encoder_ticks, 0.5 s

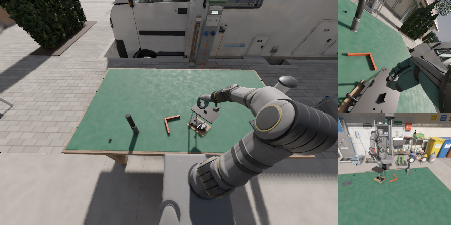R joints 65 15 48 120 38 39 -92, 446 -30 237, 1 2 -100, 71 70 2, 12, tips 12 26 105, 20 50 106, 6 50 106. Torso joints 584. Base. Head 1 55. Camera 12 160 785, 58 1 -82, 2 -100 0
2790,2216,2599,3412,2484,2496,1001,12,12,26,105,20,50,106,6,50,106,584,0,0,2048,2060,2673

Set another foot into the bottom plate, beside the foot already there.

2702,2268,2602,3415,2467,2396,1054,0,13,31,104,20,48,104,5,47,105,584,0,0,2048,2060,2673
